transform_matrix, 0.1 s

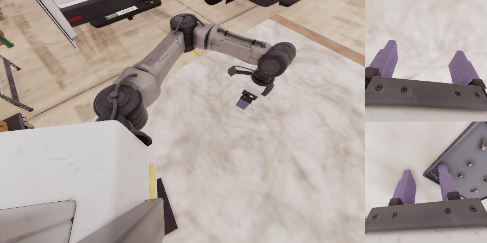R 433 -768 775, 0 0 -100, -19 -98 0, 41. L 470 329 974, 0 0 -100, 71 71 -1, 90. Base. Camera 168 60 1389, 5 42 -91, 99 -12 0
right matrix: 0.981 -0.195 0.000 0.433 -0.195 -0.981 -0.002 -0.768 0.001 0.002 -1.000 0.775; gripper: 0.041
left matrix: -0.705 0.709 -0.004 0.470 0.709 0.705 -0.005 0.329 0.000 -0.006 -1.000 0.974; gripper: 0.090
base: 0.000 0.000 0.000

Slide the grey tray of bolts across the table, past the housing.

right matrix: 0.981 -0.193 0.004 0.434 -0.193 -0.981 0.005 -0.759 0.003 -0.006 -1.000 0.774; gripper: 0.040
left matrix: -0.705 0.709 -0.004 0.469 0.709 0.705 -0.004 0.330 0.000 -0.006 -1.000 0.974
base: 0.000 0.000 -0.001
